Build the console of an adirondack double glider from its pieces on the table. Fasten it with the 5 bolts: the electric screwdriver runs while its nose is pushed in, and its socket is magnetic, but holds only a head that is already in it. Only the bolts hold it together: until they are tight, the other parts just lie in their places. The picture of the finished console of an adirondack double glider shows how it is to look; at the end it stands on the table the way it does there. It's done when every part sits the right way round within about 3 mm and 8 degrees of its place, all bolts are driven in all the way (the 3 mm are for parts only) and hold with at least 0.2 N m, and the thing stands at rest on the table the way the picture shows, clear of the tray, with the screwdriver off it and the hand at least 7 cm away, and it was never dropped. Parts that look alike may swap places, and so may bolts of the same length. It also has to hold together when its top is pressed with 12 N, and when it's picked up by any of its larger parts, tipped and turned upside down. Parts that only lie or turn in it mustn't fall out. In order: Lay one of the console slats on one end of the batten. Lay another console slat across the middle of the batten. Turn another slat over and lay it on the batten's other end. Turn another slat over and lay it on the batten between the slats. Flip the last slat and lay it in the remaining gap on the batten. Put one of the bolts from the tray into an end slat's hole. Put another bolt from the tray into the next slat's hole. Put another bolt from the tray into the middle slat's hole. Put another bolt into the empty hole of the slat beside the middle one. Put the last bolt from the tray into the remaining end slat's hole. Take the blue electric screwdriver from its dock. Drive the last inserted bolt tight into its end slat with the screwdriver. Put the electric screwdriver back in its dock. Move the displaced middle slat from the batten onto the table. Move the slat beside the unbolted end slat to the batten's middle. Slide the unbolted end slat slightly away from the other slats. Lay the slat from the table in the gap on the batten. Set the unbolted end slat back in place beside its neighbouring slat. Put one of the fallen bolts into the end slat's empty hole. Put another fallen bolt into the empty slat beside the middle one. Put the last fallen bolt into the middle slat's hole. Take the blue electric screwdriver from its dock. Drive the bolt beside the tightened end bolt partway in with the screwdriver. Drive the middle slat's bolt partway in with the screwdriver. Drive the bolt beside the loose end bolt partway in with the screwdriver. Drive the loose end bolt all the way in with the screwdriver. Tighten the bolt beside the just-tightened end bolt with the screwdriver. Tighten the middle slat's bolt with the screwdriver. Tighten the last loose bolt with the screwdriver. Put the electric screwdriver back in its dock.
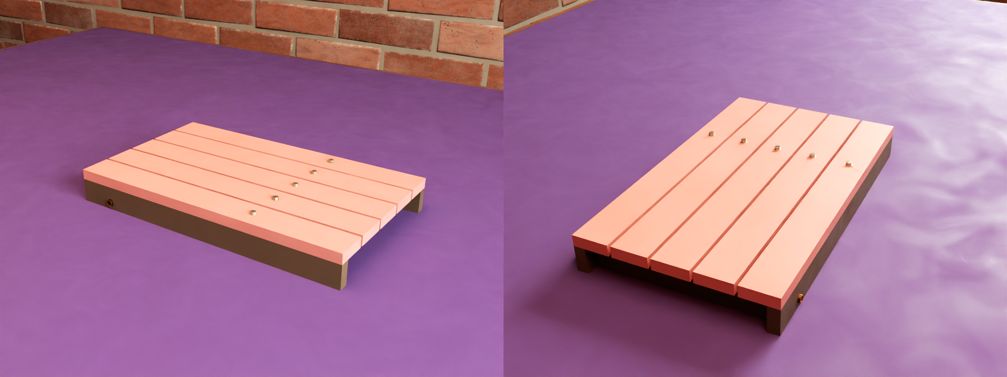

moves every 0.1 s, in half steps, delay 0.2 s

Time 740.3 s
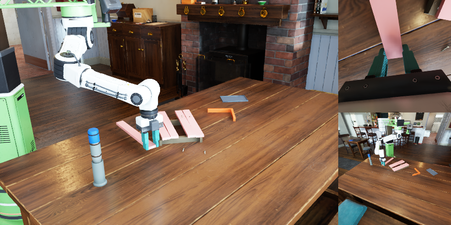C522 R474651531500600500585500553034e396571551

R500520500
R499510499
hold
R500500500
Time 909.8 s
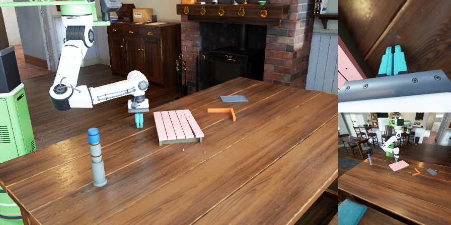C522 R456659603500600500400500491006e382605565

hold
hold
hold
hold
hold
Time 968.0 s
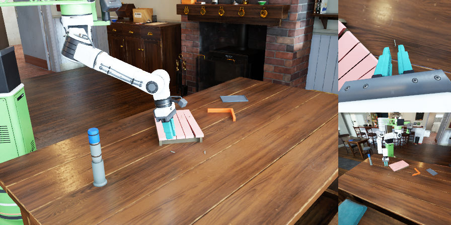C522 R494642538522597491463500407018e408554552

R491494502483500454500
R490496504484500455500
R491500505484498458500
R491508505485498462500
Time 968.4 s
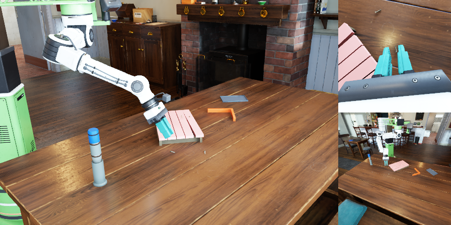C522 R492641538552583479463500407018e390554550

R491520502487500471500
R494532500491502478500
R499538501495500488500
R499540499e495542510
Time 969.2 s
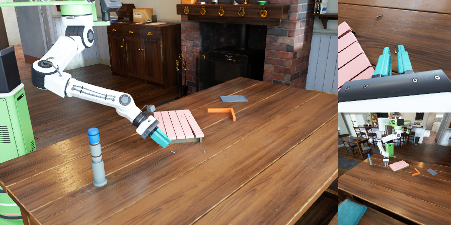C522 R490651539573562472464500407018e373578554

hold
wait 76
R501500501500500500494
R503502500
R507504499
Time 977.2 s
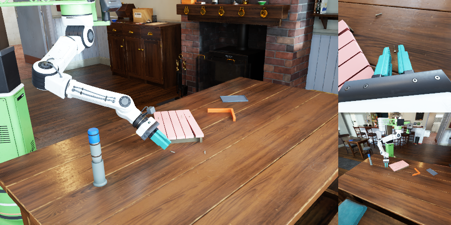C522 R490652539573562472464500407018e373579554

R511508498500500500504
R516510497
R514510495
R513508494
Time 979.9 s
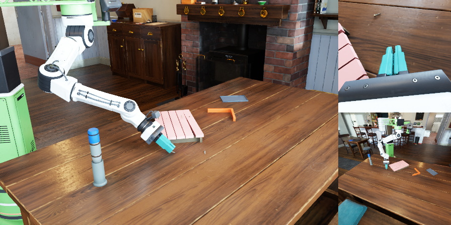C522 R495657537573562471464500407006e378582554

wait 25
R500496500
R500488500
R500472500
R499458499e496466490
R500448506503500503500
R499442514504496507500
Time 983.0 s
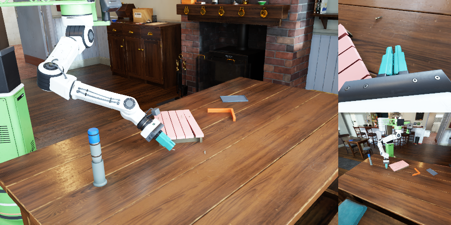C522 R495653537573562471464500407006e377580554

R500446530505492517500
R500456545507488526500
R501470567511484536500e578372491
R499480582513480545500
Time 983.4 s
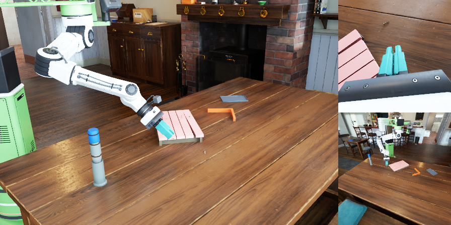C522 R495641542569569476467500406006e380566551

R500486589513478550500e591414512
R498494591513478553500
R497494592511478554500
R494494592509476554500
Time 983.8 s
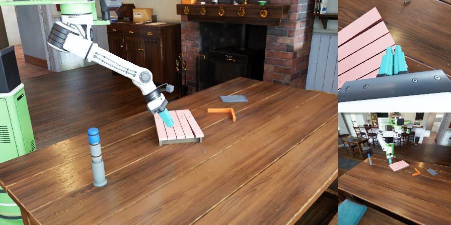C522 R494638559545589491481499402006e397543551

R491502592506476554500
R493506590503478554500
R494512589500478554500
R493514587497478554500
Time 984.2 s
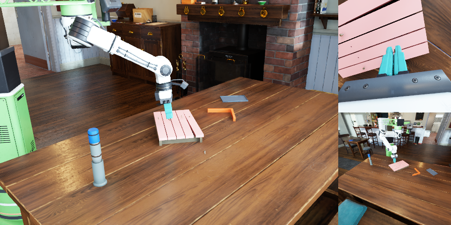C522 R492637578508600500498500400006e416539556

R493516585496478552500
R494516580495478551500
R496516571494482544500
R497516554493486534500
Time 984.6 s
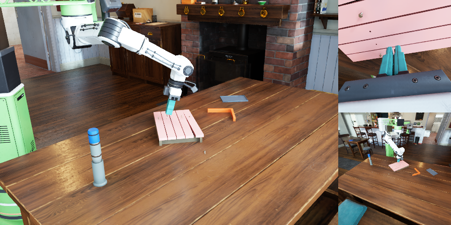C522 R491640596470595496514500401006e440542568

R497514535496490522500
R498512518498494513500
R498508507
R501504501
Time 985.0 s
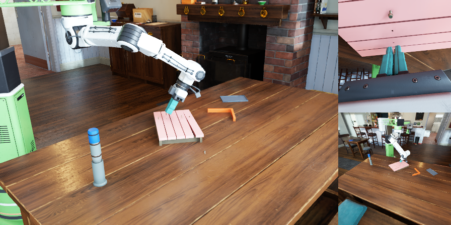C522 R490643607450586488524501403006e456550581

hold
hold
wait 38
R500504500
R501508499
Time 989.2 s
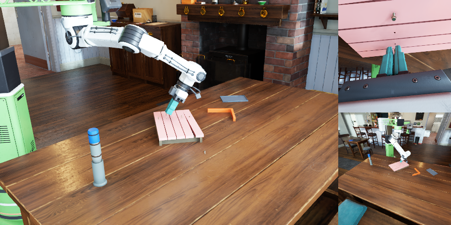C522 R490644607449585488524501403006e457551582

R500512497
R499512499e497518497
R499510499
R499504499e495518494
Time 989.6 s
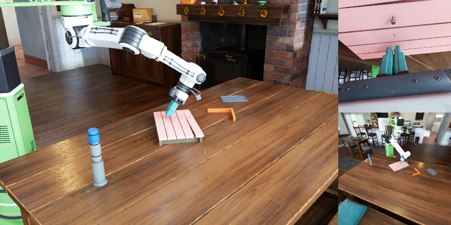C522 R490646607449585488524501403006e458552582

R500500500
R497504500
hold
R500504497
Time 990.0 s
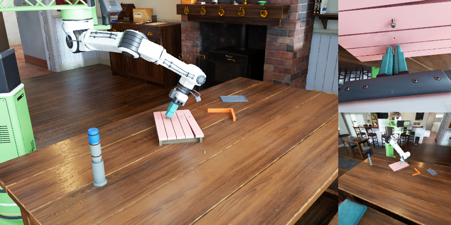C522 R490647607449585488524501403006e456556581

R503502500
hold
R503500503
R500500503
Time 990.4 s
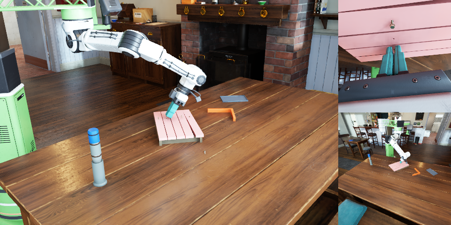C522 R491648606449585488524501403006e457556581

hold
R499500501
R497500500
hold
R497502500
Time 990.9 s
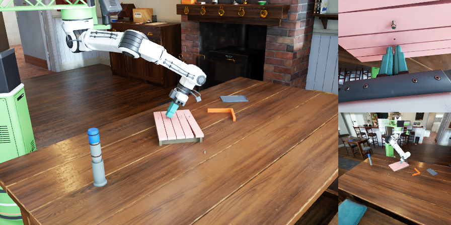C522 R491648607449585487525500403006e457556582

R500504500
hold
hold
hold
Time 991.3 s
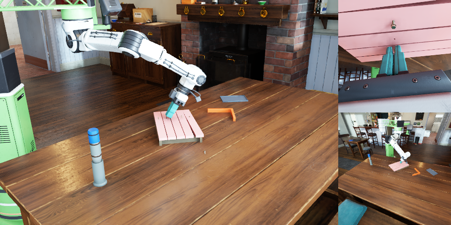C522 R490648607449585488524500403006e457556582

hold
hold
hold
R499498501500500500514
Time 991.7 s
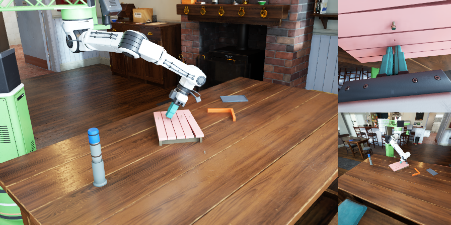C522 R490648607449585488524500403006e457556582

R499498501500500500507
hold
hold
hold
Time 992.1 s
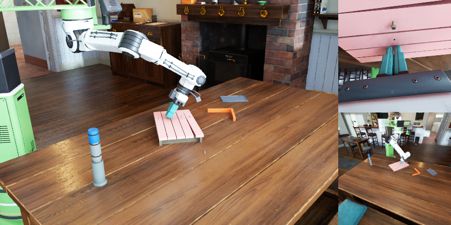C522 R490648607450585487525500403006e457556581

hold
hold
hold
hold
hold
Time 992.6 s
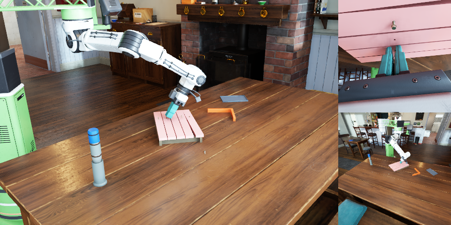C522 R490648607449585487525500403013e457556581

hold
hold
hold
hold
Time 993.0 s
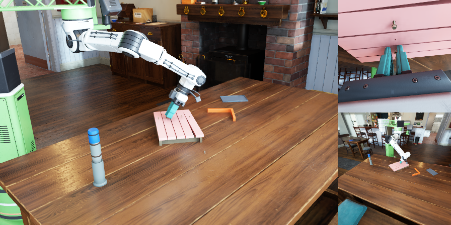C522 R490648607449585488524500403013e457556581

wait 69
R500498500
R500490500
R499482499
R499476499
R500472500
R500474500
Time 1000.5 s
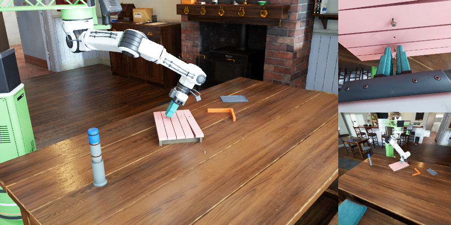C522 R490646607449585488525500403013e456555581

R500480500
R500488500
hold
hold
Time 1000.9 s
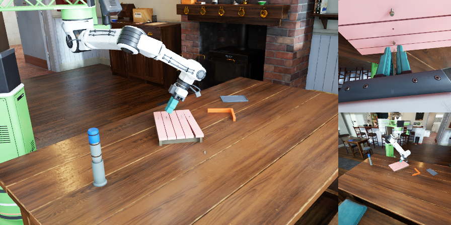C522 R490641607449585488525500403013e456552581

hold
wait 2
B500500496
B501500485
B502499471
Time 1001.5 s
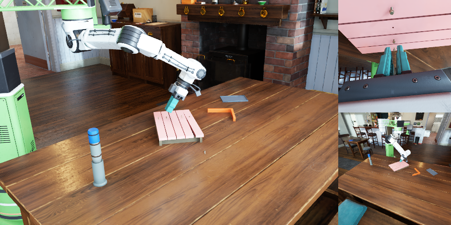C522 R490641606449585488524500403013e456551581

B502499458
B503499447
B504499439
B504498432
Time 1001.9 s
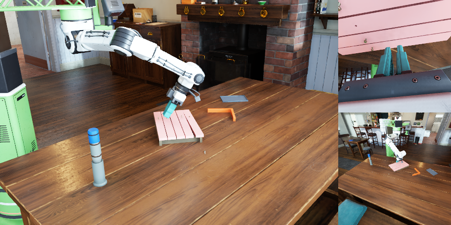C522 R487641587448585493514500401013e451551568

B504498429
B504498430
B503498433
B503499440
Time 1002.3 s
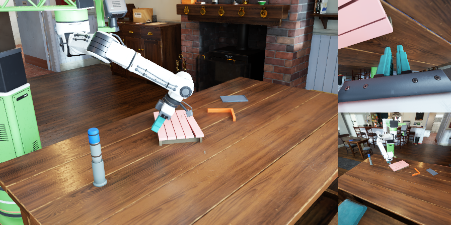C522 R474641549448585504493500400013e436551539

B503499451
B502499463
B501499476
hold
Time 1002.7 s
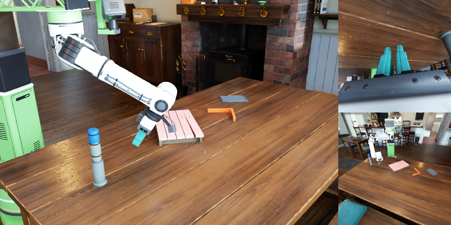C522 R459641521449585513476501403013e417551516

hold
hold
hold
hold
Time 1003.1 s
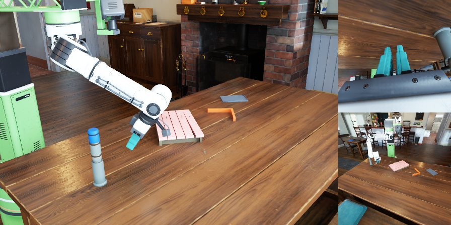C522 R455641517450585514474501404013e412551511

hold
hold
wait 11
R508498503499504499500
R519496507499510496505
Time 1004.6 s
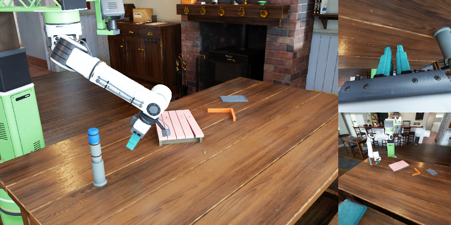C522 R456641517450585514474500403013e412551511

R539492513498520491500
R557488519495530488500
R575486527494538487500
R588486531491544484500
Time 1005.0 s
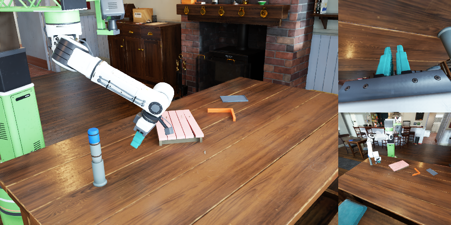C522 R461640519455588518463500407013e413552512

R592490530488546484500
R591492529488548484500
R591494529487548485500
R593496529485548486500
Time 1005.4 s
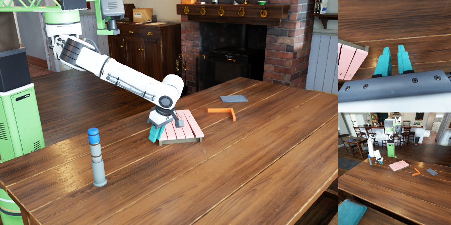C522 R480637525472593523436499423018e419552514

R593502529484548488500
R589506527485548489500
R587512524483548491500
R585518523481548493500
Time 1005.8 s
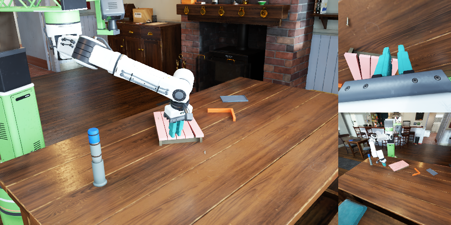C522 R500637532488597520413499451018e428552518

R585522523481546493500
R581524521482544495500
R567528518483536496500
R550534514487528498500
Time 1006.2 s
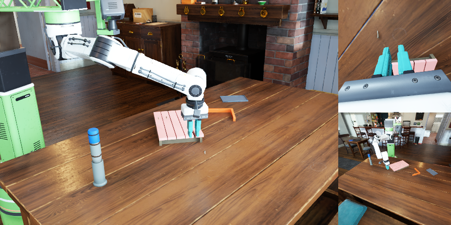C522 R518641537498600509401499484018e440553526

R531538507492520500500
R517538504494510500500
R507528502
R500518500
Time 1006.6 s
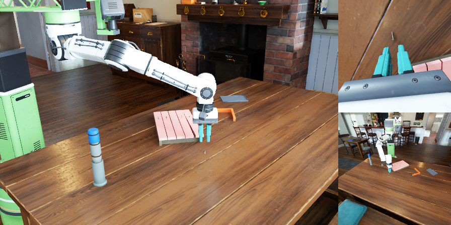C522 R528649539499600501400499503018e451558535

R499508499
hold
hold
hold
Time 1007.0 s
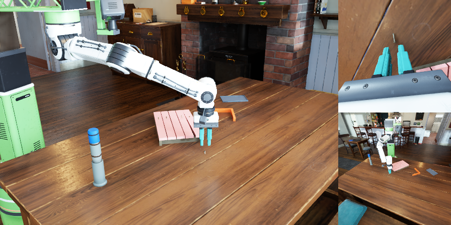C522 R528652539500600500400500504018e452562537

R500498500500502500500
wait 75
R499500499500500500492
R499504496
R496508490e495514494
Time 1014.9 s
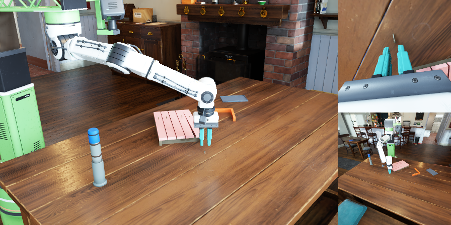C522 R528652539500600500400500504018e452562537

R495510483
R495512480
R497512481
R498520489
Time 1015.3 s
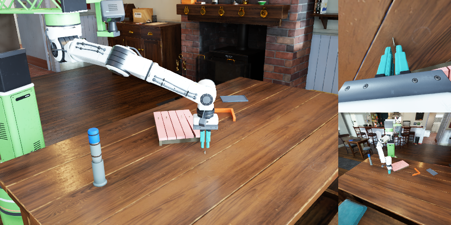C522 R527654537500600500400500504010e451564536

R499518493
R499516499
R499512499
R500506500
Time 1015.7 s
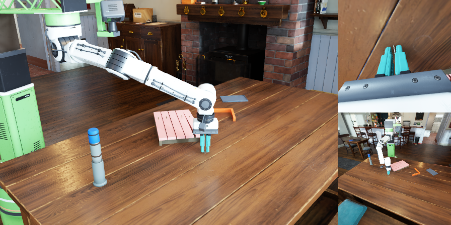C522 R527657535500600500400500504010e451567536

R500502500
hold
R500500500500502500490
hold
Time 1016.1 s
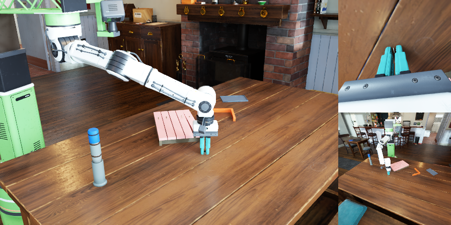C522 R527659534500600500400500504010e451568536

hold
hold
hold
hold
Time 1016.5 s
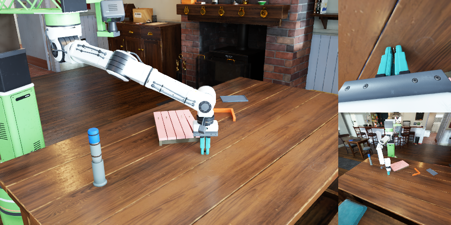C522 R527659534500600500400500505007e451568536

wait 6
R500498500
R500494500
R500488497
R501484489
R500482479500498500500
